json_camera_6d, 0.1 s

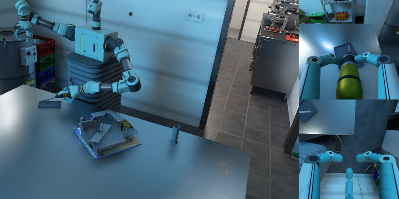R -891 -424 2086, -11 88 46, -65 -41 64, 36, tips 0 -26 133, 23 13 133, -22 13 133. L -604 -28 1978, -94 23 26, -1 -77 64, 28, tips 0 23 133, 17 -13 131, -21 -6 130. Base. Camera 1025, 11 -88 -46
{"right": {"position": [-0.891, -0.424, 2.086], "rotation": [-0.755, 0.226, -0.615, -0.646, -0.412, 0.642], "gripper": 0.036, "thumb": [0.000, -0.026, 0.133], "index": [0.023, 0.013, 0.133], "middle": [-0.022, 0.013, 0.133]}, "left": {"position": [-0.604, -0.028, 1.978], "rotation": [-0.341, -0.597, -0.726, -0.012, -0.770, 0.638], "gripper": 0.028, "thumb": [0.000, 0.023, 0.133], "index": [0.017, -0.013, 0.131], "middle": [-0.021, -0.006, 0.130]}, "base": [0.000, 0.000, 0.000]}

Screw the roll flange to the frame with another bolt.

{"right": {"position": [-0.892, -0.423, 2.086], "rotation": [-0.755, 0.226, -0.615, -0.646, -0.412, 0.642], "gripper": 0.036, "thumb": [0.000, -0.026, 0.133], "index": [0.023, 0.014, 0.133], "middle": [-0.022, 0.013, 0.133]}, "left": {"position": [-0.602, -0.028, 1.977], "rotation": [-0.335, -0.536, -0.775, -0.043, -0.813, 0.581], "gripper": 0.013, "thumb": [0.000, 0.007, 0.123], "index": [-0.003, 0.002, 0.113], "middle": [0.000, 0.004, 0.114]}, "base": [0.000, 0.000, 0.000]}
